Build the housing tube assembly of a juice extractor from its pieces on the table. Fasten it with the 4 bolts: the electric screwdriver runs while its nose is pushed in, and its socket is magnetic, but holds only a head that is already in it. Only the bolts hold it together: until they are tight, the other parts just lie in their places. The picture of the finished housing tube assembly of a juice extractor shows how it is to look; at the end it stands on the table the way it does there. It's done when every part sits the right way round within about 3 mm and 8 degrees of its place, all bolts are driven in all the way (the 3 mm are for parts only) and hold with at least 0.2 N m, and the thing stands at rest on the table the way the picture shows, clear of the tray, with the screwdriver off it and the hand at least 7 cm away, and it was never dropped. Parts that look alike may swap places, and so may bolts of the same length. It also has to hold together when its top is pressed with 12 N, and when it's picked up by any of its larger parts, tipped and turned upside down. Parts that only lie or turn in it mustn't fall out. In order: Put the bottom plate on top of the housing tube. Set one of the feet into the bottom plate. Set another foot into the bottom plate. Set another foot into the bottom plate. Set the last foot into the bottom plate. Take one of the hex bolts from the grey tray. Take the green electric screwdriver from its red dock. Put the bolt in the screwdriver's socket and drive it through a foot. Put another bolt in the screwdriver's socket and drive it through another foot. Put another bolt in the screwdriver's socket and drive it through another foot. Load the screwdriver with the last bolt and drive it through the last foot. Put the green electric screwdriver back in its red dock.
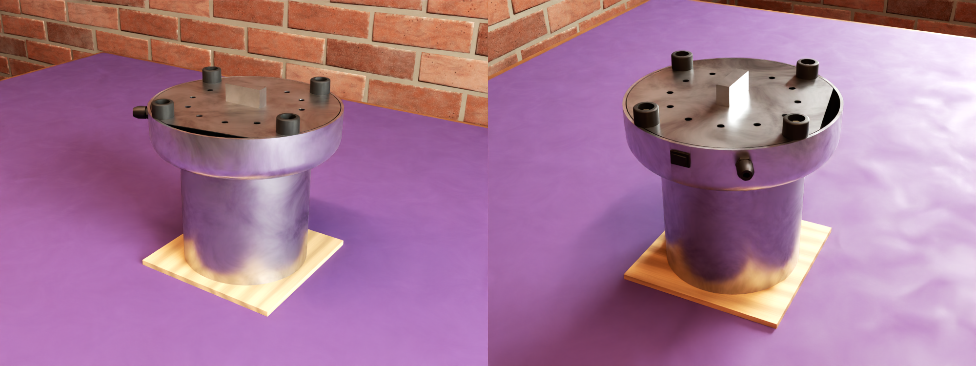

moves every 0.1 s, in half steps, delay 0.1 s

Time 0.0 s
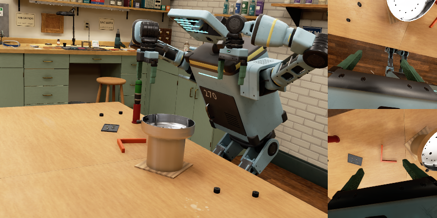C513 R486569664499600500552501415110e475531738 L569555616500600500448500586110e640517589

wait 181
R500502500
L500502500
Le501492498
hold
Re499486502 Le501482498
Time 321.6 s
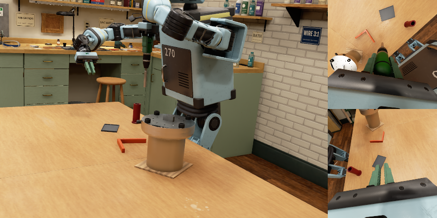C513 R415577737541563434415500447011e434527836 L484540690500600499549500587035e514505621

B500476500
B500479500
B500482500
B500485500
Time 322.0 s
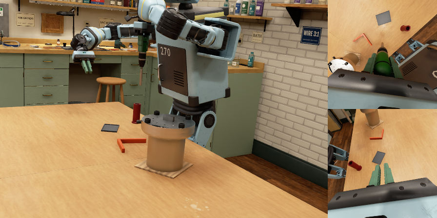C513 R410577746541564434415500447011e428527845 L479540699500600499549500587035e509505630

B500487500
B500490500
B500494500
B500497500
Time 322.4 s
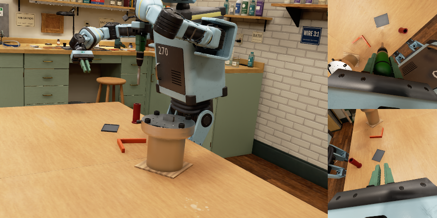C513 R407577750541563434415500447011e425527850 L477540703500600499549500587035e506505635

hold
hold
hold
hold
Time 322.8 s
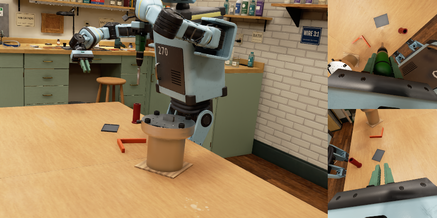C513 R407577750541564434415500447011e425527851 L477540703500600499549500587035e505505635

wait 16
L501500504
L500504510500502500500e497492505
L499510523500506500500e492482510
L501516537500508500500e482482521
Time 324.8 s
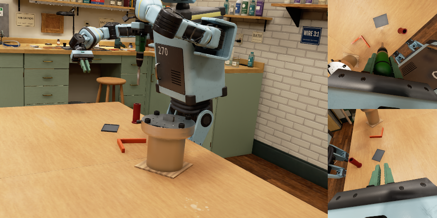C513 R407577750541564434415500447011e425527851 L477541705500600500550500586035e505505636

L501524555500512498500
L499528572501518498500
L496532583502524500500
L496532585502528500500e446510567
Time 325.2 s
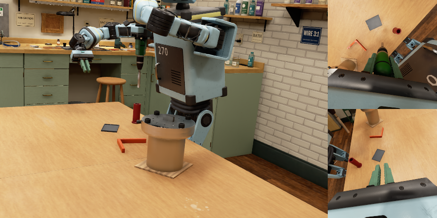C513 R407577750541564434415500447011e425527851 L476547718502600500560499580035e498504643

L499536587500530500500
L499538587500530500500
L498544583500528502500
L499554572500528502500
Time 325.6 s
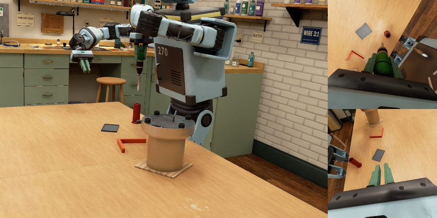C513 R407577750541564434415500447011e425528851 L476555737502600499576499565035e486507659

L501558555502524501500
L500556533502516501500
L497548515500510500500
L499532502
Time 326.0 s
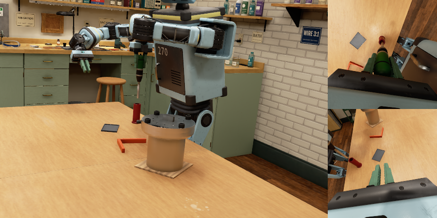C513 R407577750541564434415500447011e425528851 L476567747501600500584500554035e481514670

L500516500
L500506498
hold
hold
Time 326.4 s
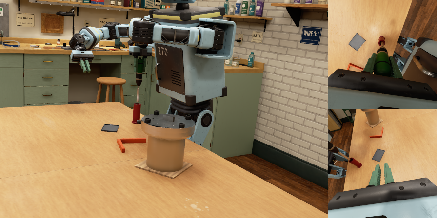C513 R407577750541564434415500447011e425528851 L475572747501600500585500552035e480517671

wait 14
L500502500
L500510500
L500524498
L500542498
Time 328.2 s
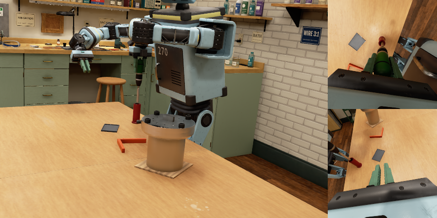C513 R407577750541564434415500447011e425528851 L475573747501600499585499552035e480517671

L500554498
L500556498
L500556498
L500554498
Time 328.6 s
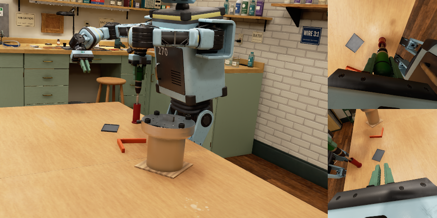C513 R407577750541564434415500447011e425528851 L475582747501600499585499552035e480523671

L502546500
L502532500
L500524500
L500518500
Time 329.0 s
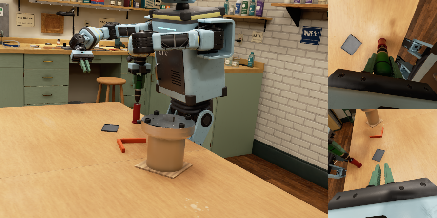C513 R407577750541564434415500447011e425528851 L475594747501600500585499552035e481529671

L500516500
L500514500
L500510500
hold
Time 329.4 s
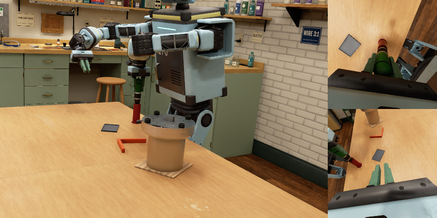C513 R407577750541564434415500447011e425528851 L475598747501600499585499552035e481531671

hold
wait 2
L498500500500500502521
hold
hold
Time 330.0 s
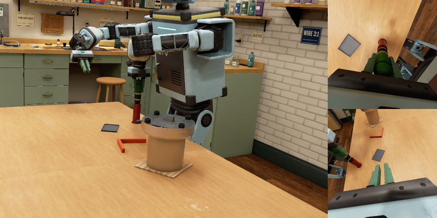C513 R407577750541564434415500447011e425528851 L475599746501600499585500552041e481531671

hold
hold
L500496500
L500488500
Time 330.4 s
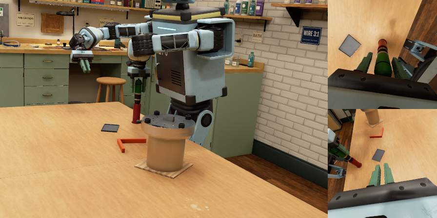C513 R407577750541564434415500447011e425528851 L475599747501600499585500552056e481531671

L500470500
L500454500
L500438500
L500428500
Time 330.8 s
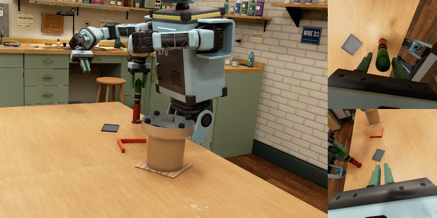C513 R407577750541564434415500447011e425528851 L475591747501600499585500552056e481528671

L500428500
L500438502
L500456500
L500472500
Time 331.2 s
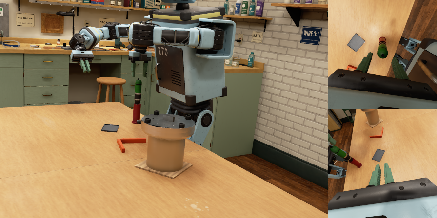C513 R407577750541564434415500447011e425528851 L475578747500600499585500552056e480520670

L498486500
hold
hold
L500500500
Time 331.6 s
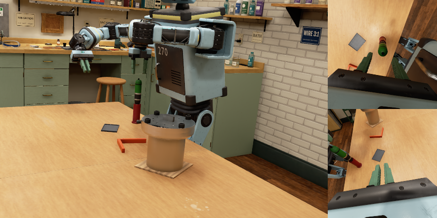C513 R407577750541564434415500447011e425528851 L475574747501600499585500552056e480518670

hold
hold
hold
hold
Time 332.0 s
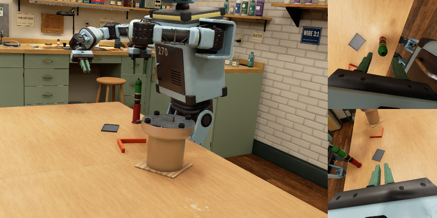C513 R407577750541564434415500447011e425528851 L475574747501600499585500552056e480518670

hold
hold
hold
hold
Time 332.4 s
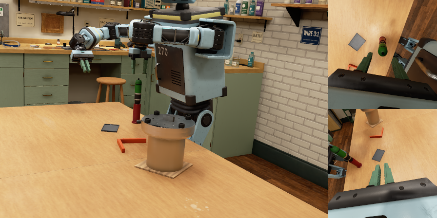C513 R407577750541564434415500447011e425528851 L475574747501600499585500552056e480518670

done
